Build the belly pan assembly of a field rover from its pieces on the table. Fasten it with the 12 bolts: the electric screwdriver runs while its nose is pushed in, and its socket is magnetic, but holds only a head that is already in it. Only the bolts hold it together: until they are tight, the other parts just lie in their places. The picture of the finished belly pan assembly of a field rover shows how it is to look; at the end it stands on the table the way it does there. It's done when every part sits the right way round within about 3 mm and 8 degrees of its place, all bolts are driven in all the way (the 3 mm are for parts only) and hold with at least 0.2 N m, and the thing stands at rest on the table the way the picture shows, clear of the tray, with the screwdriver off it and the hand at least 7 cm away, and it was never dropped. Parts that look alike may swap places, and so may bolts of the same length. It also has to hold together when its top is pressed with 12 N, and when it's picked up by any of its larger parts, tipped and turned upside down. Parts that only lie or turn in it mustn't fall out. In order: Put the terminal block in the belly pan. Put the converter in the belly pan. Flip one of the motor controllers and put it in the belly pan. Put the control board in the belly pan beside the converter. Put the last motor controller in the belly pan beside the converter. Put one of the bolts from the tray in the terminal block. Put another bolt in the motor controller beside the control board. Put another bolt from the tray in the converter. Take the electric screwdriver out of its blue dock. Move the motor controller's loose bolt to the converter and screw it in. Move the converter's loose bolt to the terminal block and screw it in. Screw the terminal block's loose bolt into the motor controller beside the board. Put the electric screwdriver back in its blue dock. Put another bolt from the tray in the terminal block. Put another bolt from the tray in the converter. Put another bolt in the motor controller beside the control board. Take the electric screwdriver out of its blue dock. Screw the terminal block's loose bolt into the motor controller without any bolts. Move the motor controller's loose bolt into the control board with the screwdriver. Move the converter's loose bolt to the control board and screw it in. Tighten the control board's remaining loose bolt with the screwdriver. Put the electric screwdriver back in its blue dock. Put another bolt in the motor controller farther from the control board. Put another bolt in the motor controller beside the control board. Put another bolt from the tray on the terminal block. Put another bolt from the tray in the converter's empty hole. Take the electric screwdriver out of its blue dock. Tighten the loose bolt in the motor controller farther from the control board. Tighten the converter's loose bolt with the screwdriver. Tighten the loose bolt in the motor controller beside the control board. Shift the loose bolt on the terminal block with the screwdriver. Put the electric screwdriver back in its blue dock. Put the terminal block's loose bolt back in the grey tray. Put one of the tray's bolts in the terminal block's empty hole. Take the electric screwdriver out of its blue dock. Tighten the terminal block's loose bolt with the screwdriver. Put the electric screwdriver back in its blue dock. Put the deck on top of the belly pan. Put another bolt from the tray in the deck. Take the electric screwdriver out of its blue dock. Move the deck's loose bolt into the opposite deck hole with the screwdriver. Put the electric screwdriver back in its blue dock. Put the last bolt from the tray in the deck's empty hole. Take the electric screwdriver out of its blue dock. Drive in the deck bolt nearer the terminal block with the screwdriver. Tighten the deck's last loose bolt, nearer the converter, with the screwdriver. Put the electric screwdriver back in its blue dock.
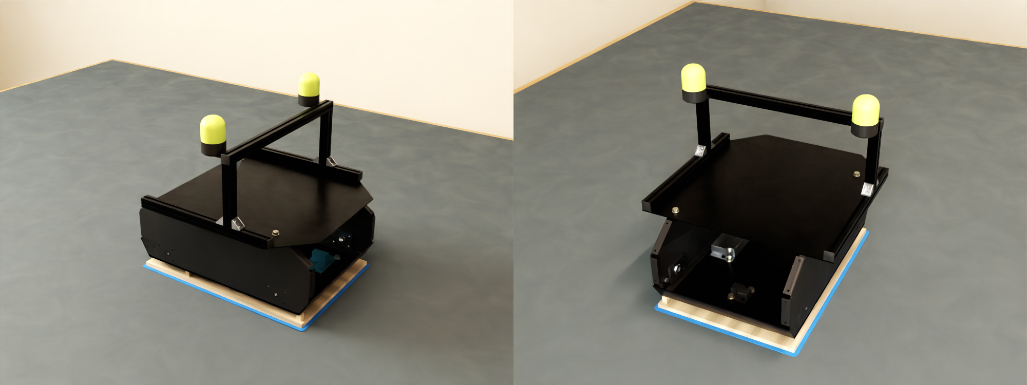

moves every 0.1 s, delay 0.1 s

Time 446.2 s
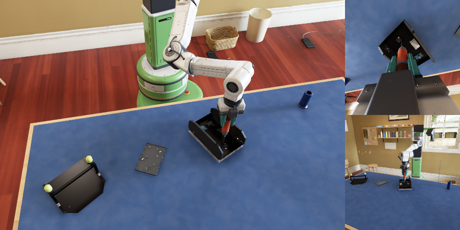C548 R560723436500600500401500489030e507684500

R500500500
hold
hold
hold
hold
